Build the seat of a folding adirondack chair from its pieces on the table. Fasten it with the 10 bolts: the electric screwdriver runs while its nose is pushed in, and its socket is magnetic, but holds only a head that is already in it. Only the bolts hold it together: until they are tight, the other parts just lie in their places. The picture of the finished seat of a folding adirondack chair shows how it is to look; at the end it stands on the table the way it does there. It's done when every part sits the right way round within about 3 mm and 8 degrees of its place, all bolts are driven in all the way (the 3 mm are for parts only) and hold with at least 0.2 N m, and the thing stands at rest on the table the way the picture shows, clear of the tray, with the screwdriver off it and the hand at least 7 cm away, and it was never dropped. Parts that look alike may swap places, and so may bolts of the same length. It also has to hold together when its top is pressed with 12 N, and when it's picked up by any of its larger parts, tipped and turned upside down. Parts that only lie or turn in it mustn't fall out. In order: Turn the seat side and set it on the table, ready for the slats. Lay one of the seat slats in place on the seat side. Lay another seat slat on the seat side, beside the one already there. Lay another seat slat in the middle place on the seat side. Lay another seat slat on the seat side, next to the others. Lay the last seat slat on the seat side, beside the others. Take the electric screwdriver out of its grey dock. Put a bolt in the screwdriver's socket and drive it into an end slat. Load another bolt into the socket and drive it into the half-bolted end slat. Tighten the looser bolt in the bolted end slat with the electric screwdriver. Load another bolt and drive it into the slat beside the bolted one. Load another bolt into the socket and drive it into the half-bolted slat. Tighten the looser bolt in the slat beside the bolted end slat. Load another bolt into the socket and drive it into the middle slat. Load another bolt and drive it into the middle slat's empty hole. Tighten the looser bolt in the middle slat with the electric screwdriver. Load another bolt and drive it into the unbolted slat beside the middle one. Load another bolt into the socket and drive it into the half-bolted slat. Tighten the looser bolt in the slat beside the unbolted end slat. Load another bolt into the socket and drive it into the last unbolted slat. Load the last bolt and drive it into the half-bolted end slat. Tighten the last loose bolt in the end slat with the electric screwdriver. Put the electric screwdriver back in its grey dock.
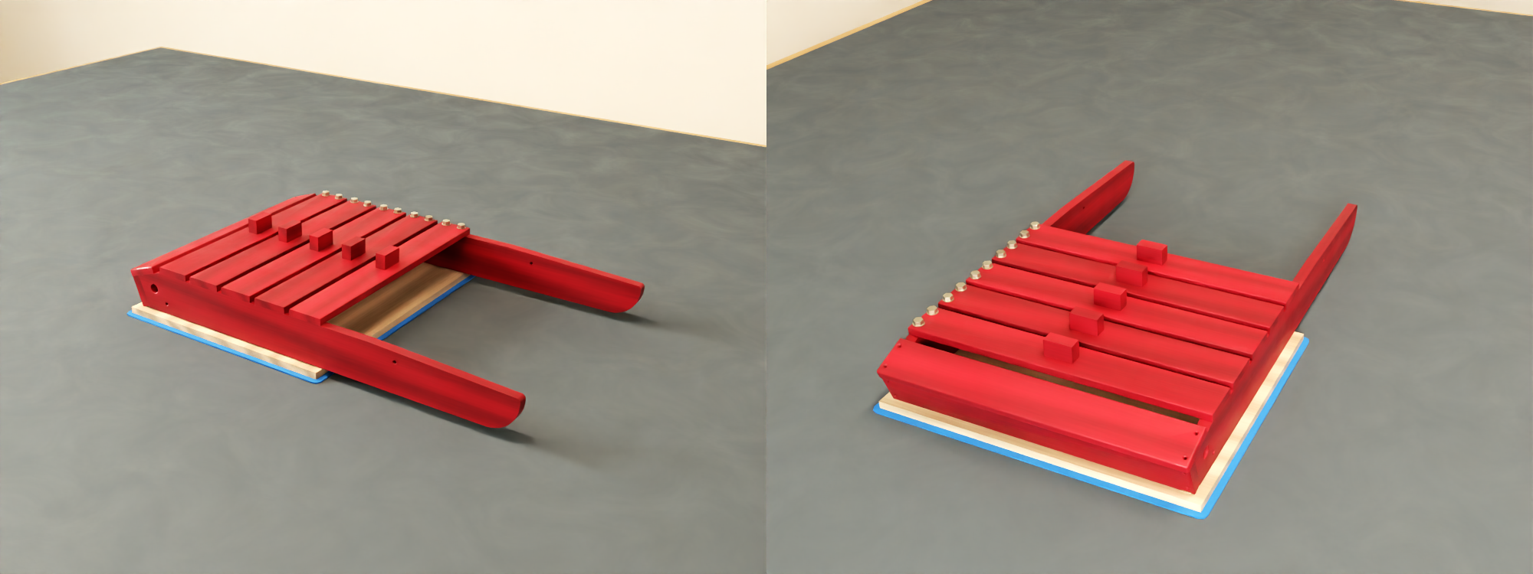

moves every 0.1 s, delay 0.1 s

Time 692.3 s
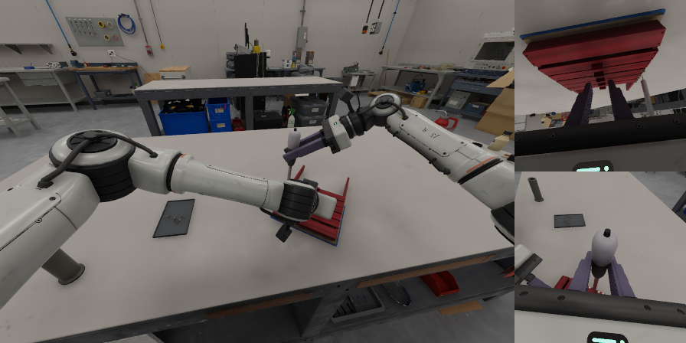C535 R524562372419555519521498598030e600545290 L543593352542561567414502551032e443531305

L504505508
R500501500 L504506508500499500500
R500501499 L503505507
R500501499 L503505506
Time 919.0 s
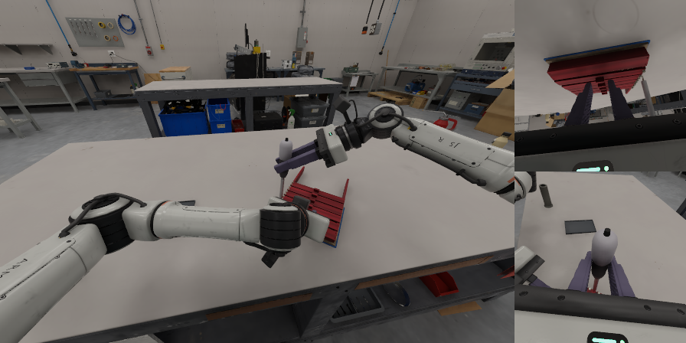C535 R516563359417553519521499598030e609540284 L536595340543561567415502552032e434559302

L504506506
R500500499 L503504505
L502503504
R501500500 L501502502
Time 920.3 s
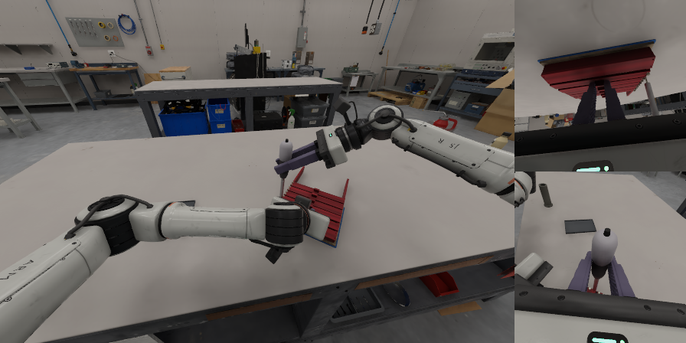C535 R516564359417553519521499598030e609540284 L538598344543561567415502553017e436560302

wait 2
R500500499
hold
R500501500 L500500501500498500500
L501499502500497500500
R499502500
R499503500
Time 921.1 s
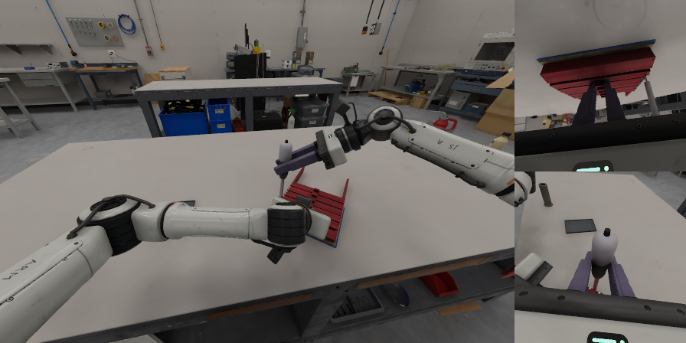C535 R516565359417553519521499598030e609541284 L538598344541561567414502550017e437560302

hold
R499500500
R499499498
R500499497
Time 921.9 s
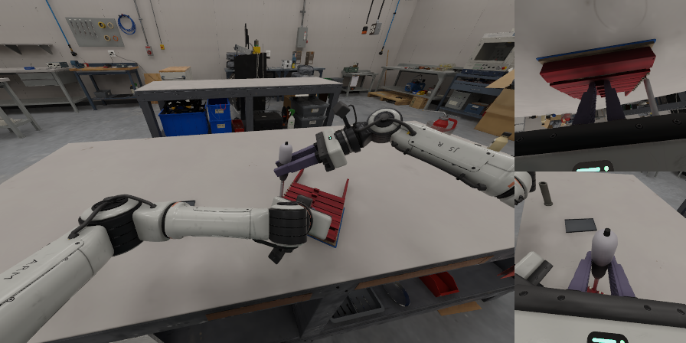C535 R516565358417553519521498598030e610541283 L538598344541561568414502550017e437560302

R499500503
R498499501
R498499498
R498499496
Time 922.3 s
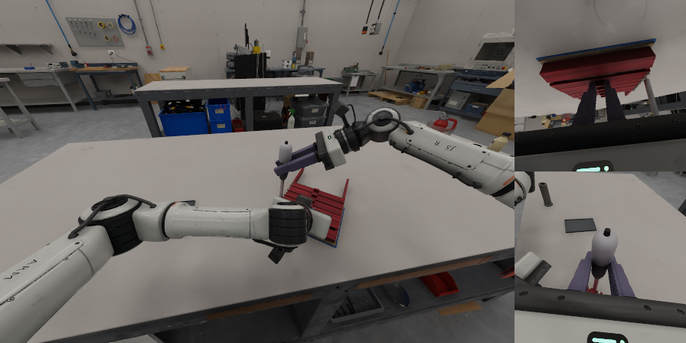C535 R516566359417553518521499598030e609541284 L538598344541561568414502550017e437560302

R500499496
R502499497
R503499500499500501500
R503500502
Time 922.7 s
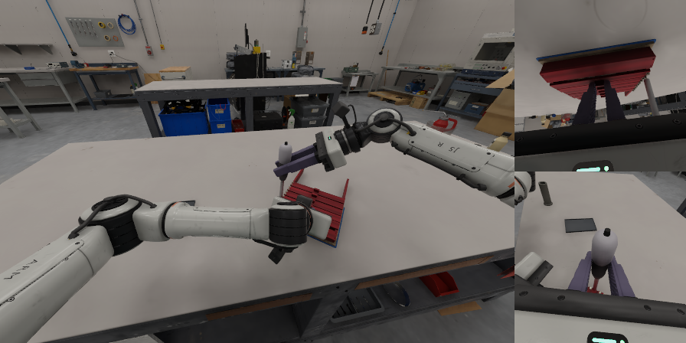C535 R516565358418553519521498598030e610541283 L538598344541561568414502550017e437560302

R501500504
R499500504
R499499501
R499499498
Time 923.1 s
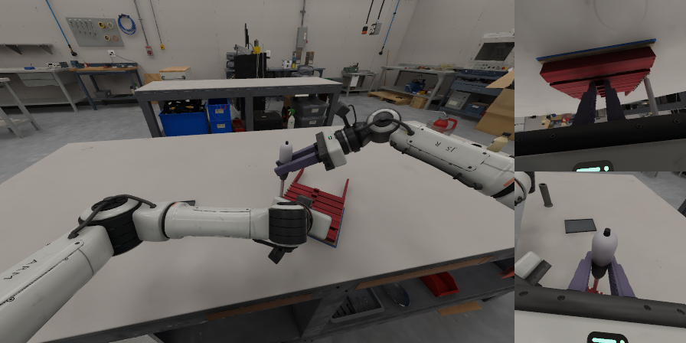C535 R516566359417553518521500598030e609542284 L538598344541561568414502550017e437560302

hold
hold
hold
R500499499
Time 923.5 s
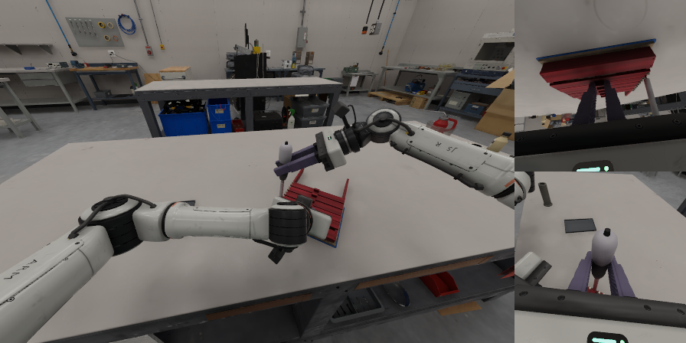C535 R516566359417553519521499598030e609542284 L538598344541561568414502550017e437560302

hold
hold
hold
hold
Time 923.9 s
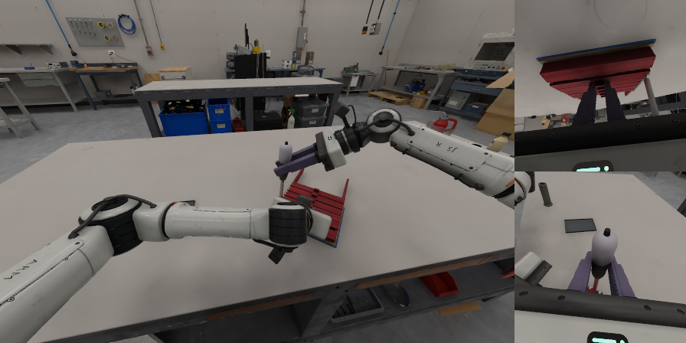C535 R516566359417553519521499598030e610542284 L538598344541561568414502550017e437560302

R500500500
R500501500
R500502500
R500503499
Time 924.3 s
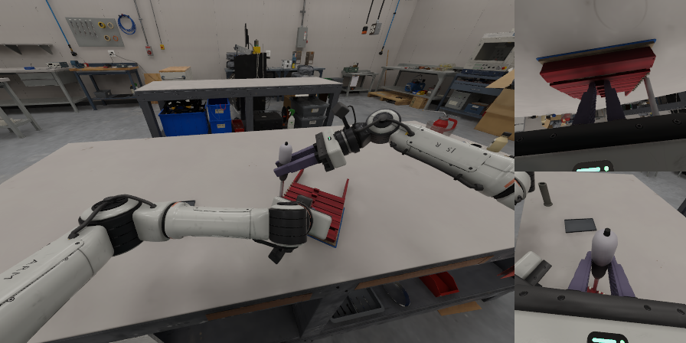C535 R516566359417553519521499598030e609542284 L538598344541561568414502550017e437560302

R500503500
hold
R499502500
R499502499
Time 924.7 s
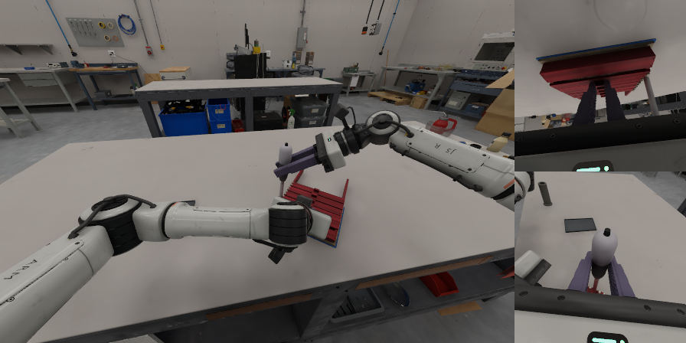C535 R516567359417553519521499598030e610542284 L538598344541561568414502550017e437560302

R500502498
R501502499
R501502500
R500502500
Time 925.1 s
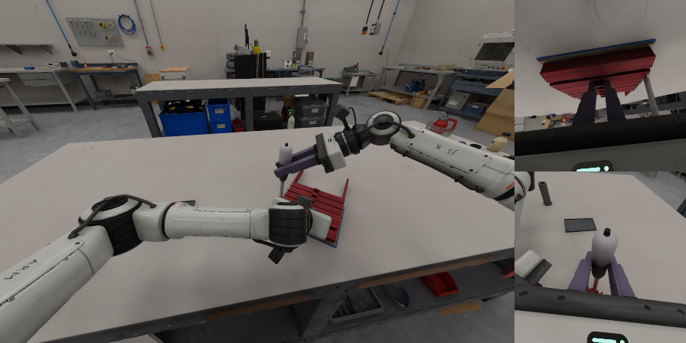C535 R516567359417553519521498598030e610542283 L538598344541561568414502550017e437560302

R499502500
hold
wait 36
R500503500
R500506500
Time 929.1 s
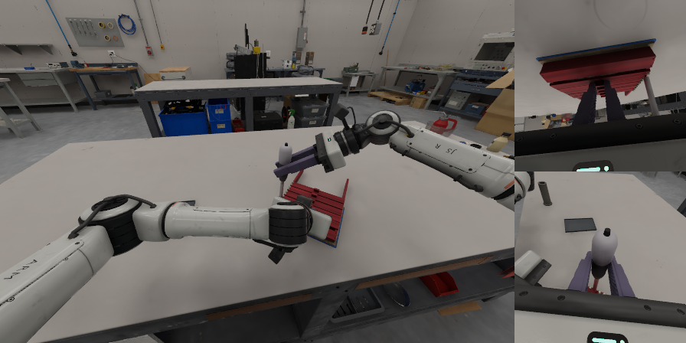C535 R516567359417553519521499598030e610542284 L538598344541561568414502550017e437560302

R500509500
R499508500
R499507500
hold
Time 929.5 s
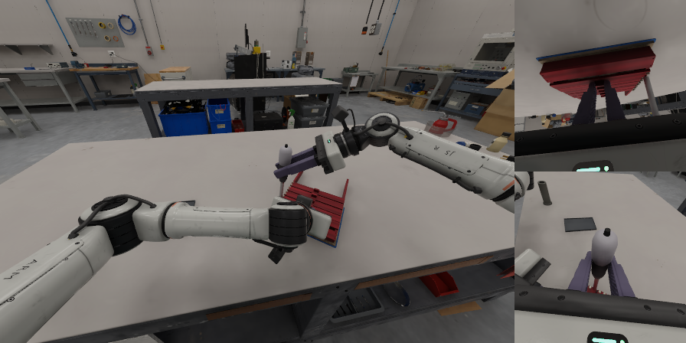C535 R516568359417553519522499598030e610543284 L538598344541561568414502550017e437560302

hold
hold
R500506500
hold
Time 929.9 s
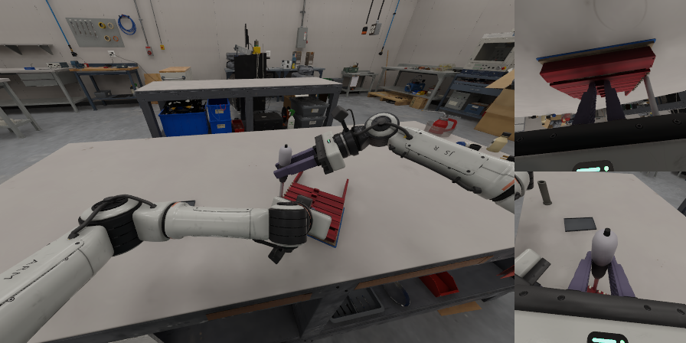C535 R516568359417553519522499598030e610543284 L538598344541561568414502550017e437560302

hold
hold
hold
R500507500
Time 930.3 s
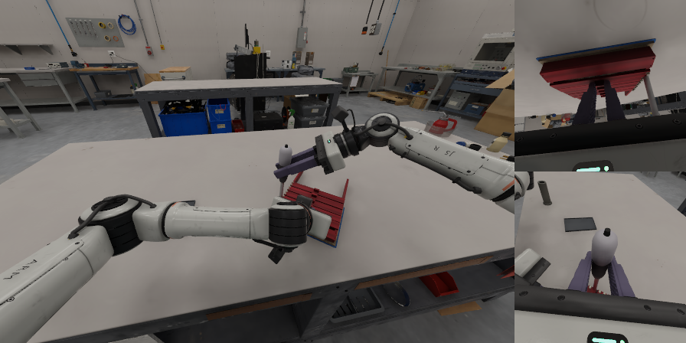C535 R516568359417553519522499598030e610543284 L538598344541561568414502550017e437560302

hold
L501501500
hold
L501500499
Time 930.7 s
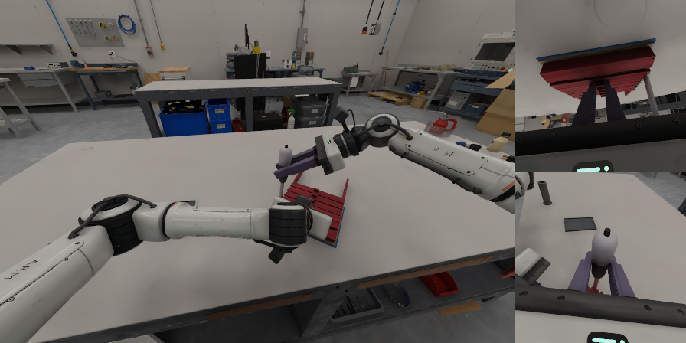C535 R516568359417553519521499598030e610543284 L538598344541561568414502550017e437560302

L501500499
hold
hold
R499507500
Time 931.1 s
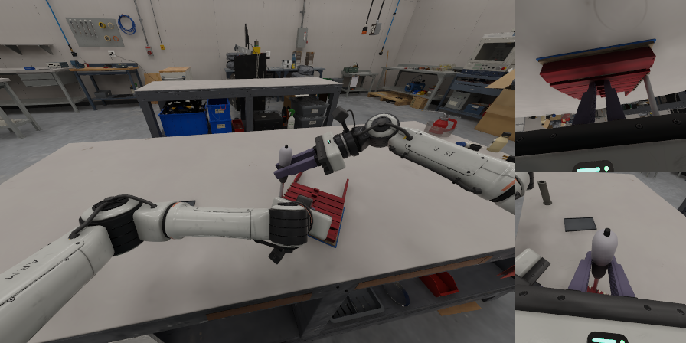C535 R516568359417553519521499598030e610543284 L538598344540561568413502550017e437560302

hold
hold
hold
hold
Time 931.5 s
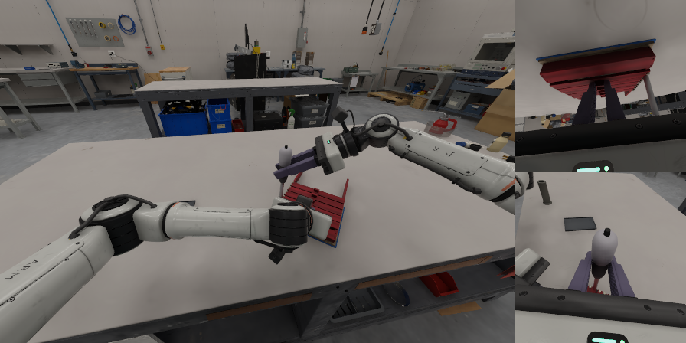C535 R516568359417553519522499598030e610543284 L538598344540561568413502550017e437560302

hold
hold
L501500499499500499500
hold
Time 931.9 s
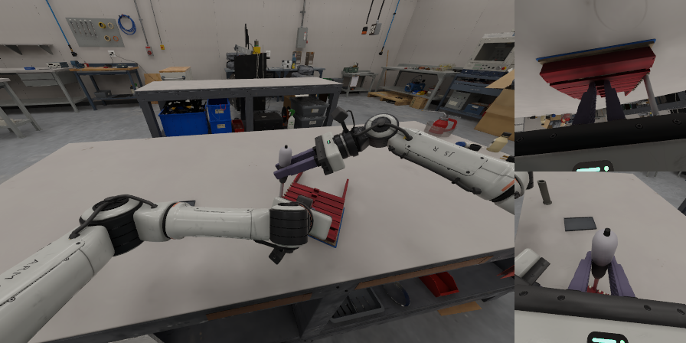C535 R516568359417553519522499598030e610543284 L538598344540561568413502550017e437560302

hold
R500506500
hold
hold
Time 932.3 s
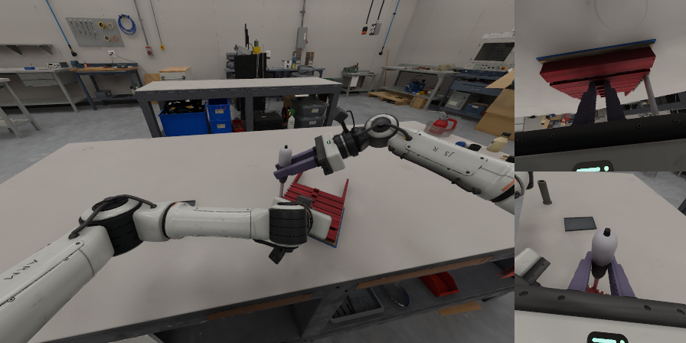C535 R516568359417553519521499598030e610543284 L538598344540561568413502550017e437560302

R499506500
hold
R500506499
R500506499
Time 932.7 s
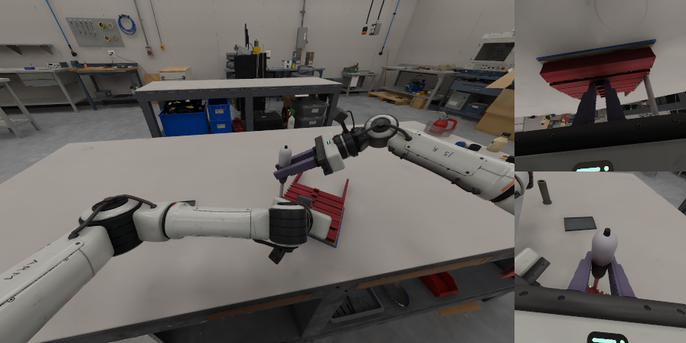C535 R516569359417553519522499598030e610543284 L538598344541561568413502550017e437560302

hold
hold
R500506500
hold
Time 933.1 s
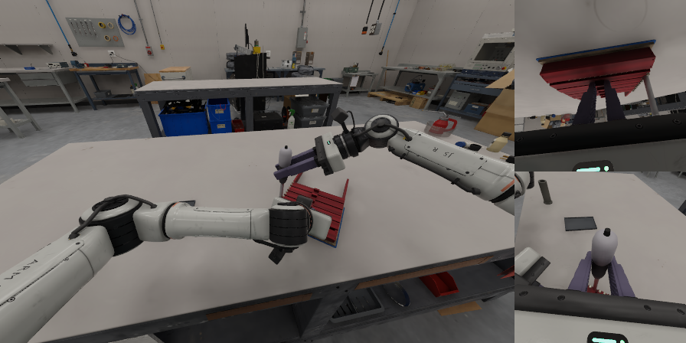C535 R516569359417553519521498598030e610543284 L538598344540562568413502550017e437560302

hold
hold
hold
R500505500
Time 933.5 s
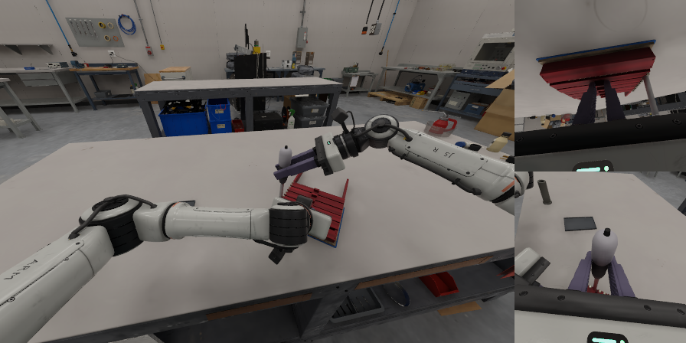C535 R516569359417553519521498598030e610543284 L538598344540562568413502550017e437560302

R499504500
R499502500
R499500500 L501499500
hold
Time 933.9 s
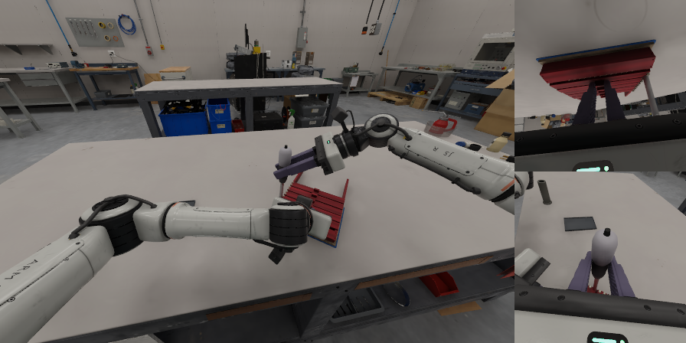C535 R516568359417553519521499598030e610543284 L538598344540562568413502550017e437560302

hold
hold
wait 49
L501499500500500499514
L501499500500500499513
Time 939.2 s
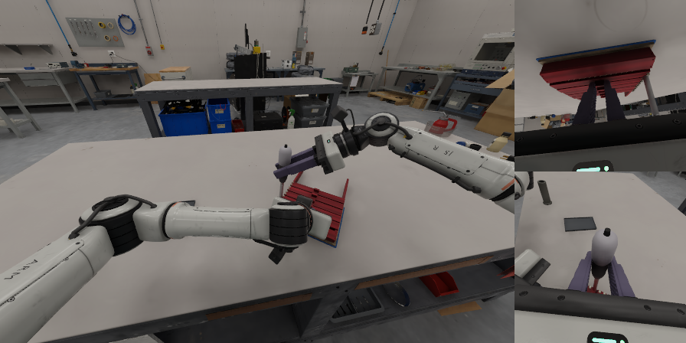C535 R516568359417553519522499598030e609543284 L538598344540562568413502550017e437560302

hold
hold
R501502500 L499499500
R503502501499500503500 L497494498
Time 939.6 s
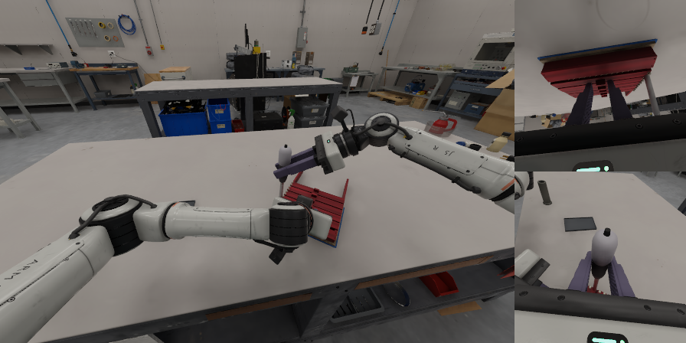C535 R516568359417553519521499598030e609543284 L538598344541561568413503550030e437560302

R507502502497500507500 L495486494
R511502504496500511500 L492477487
R514502505495500514500 L488469481
R516503506494500516500 L485466474e494487502
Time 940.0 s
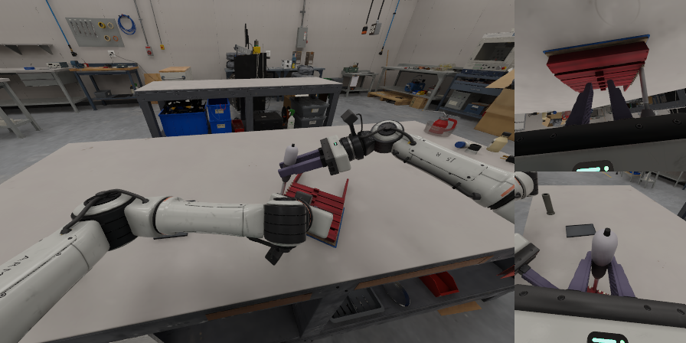C535 R520568360411543517521505598030e610547283 L536590339541561568414503550030e435557303

R517504506493500516500 L483466470
R516505506494500515500 L482469469
R513506504495500513500 L483473471
R509504503496500509500 L487480477
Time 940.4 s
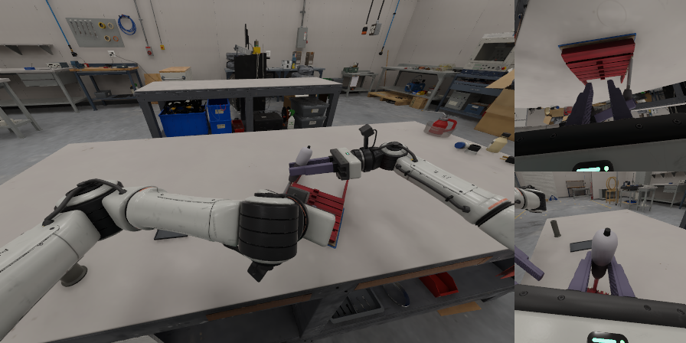C535 R528570363403521514518519597030e609556281 L528576326541561568414503550030e432552304

R505500502498500504500 L491487485e499486502
R500495500499500499500 L494494492e498485502
R496490497501500495500 L497497497
R490487494503500491500
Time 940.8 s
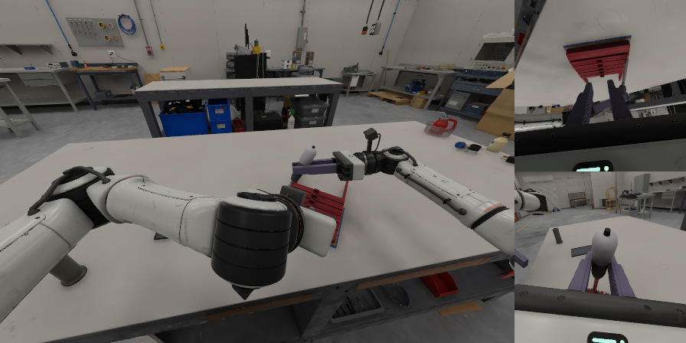C535 R529569363403518513517522596030e608558281 L525571320541561568413503550030e431546305

R485488492505500487500
R481494490506500485500
R480498490506500484500e504475502
R480502490506500484500
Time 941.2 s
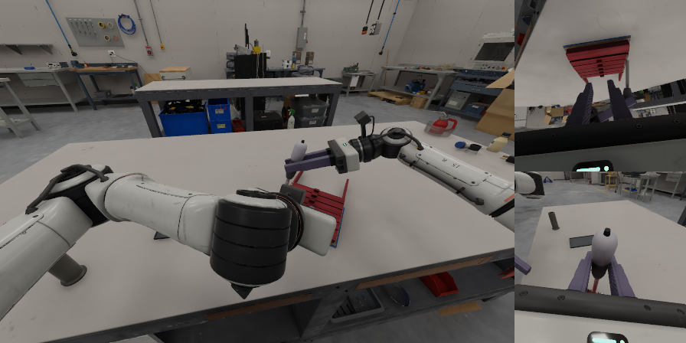C535 R522565360408536516521511597030e611551281 L524571320541561568413503550030e431545305

R483503491505500486500
R489503493503500490500
R493502496502500494500
hold
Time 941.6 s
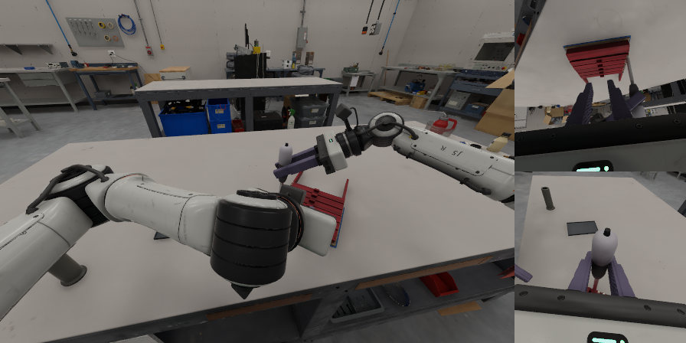C535 R515566356417552519522500598030e611542282 L524571320541561568413503550030e431545305

hold
hold
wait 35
R500500500
R499501500
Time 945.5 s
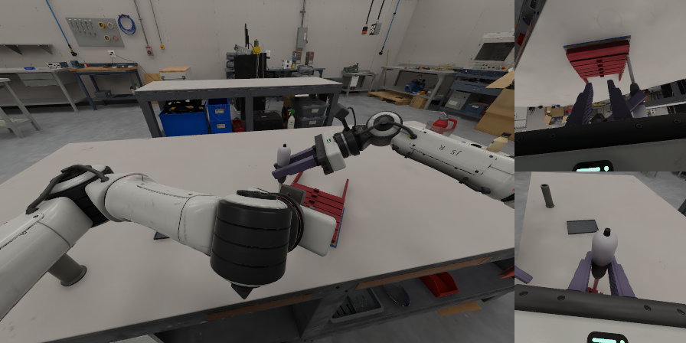C535 R514566356417553519522499598030e611541283 L524571320541561568413503550030e431545305

R499503500
R500504500
R500506500
R501509500
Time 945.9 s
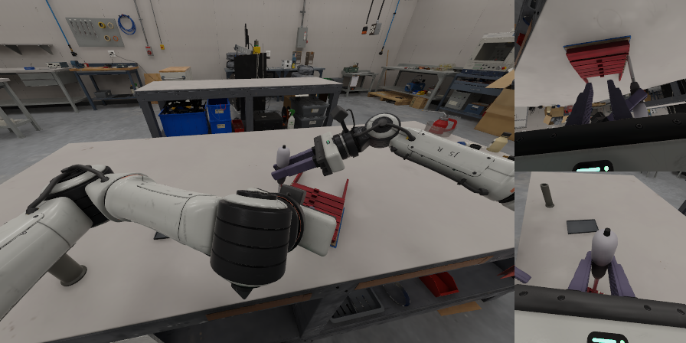C535 R514567356417552519522499598030e611542283 L524571320541561568413503550030e431545305

R501510500 L500501500
R500509500
hold
R499508498499499499500
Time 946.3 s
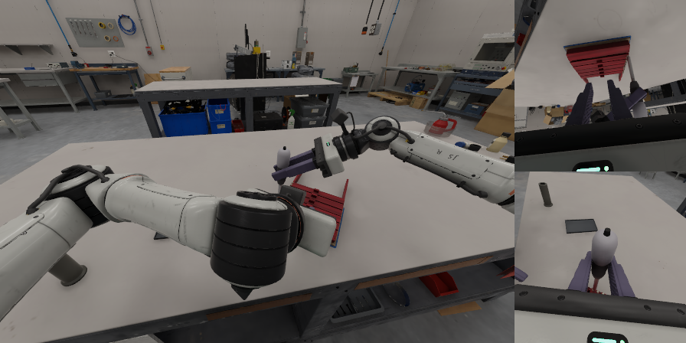C535 R515568357417552520522498597030e611543283 L524571320541561568413503550030e431545305

hold
hold
hold
hold
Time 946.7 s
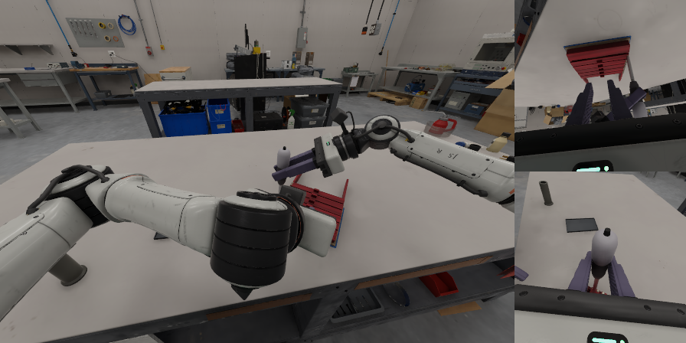C535 R515568357417553520522498598030e611542283 L524571320541561568413503550030e431545305

hold
hold
hold
hold
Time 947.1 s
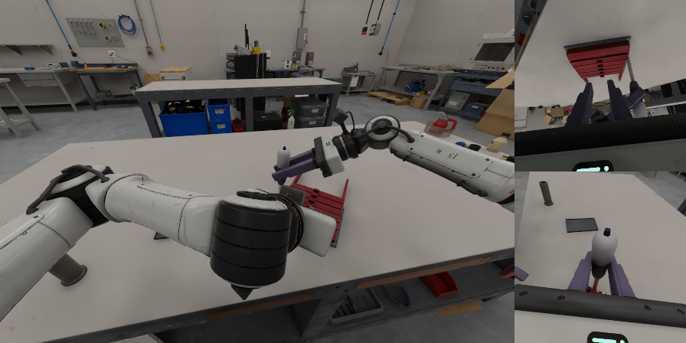C535 R515568357417553520522498598030e611542283 L524571320541561568413503550030e431545305

hold
hold
hold
hold
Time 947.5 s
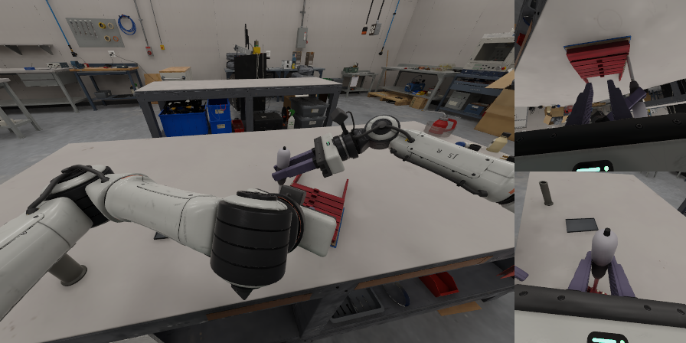C535 R515568357417553520522498598030e611542283 L524571320541561568413503550030e431545305

R498509499
hold
hold
hold
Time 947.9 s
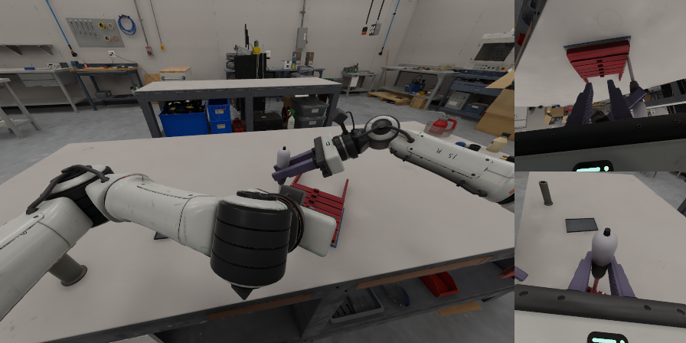C535 R515568357417553520522498598030e611543283 L524571320541561568413503550030e431545305

hold
hold
hold
hold
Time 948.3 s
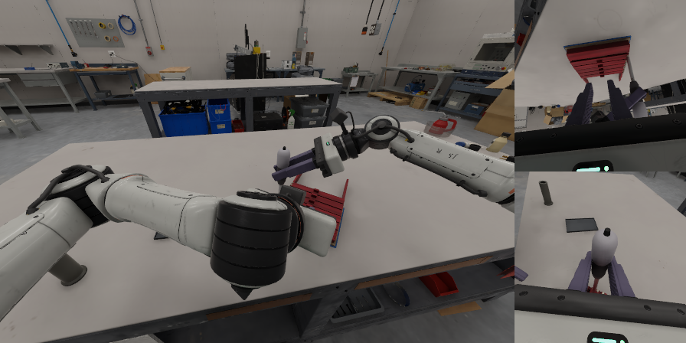C535 R515568357417553520522498598030e611542283 L524571320541561568413503550030e431545305

hold
hold
R498508499
R498507499
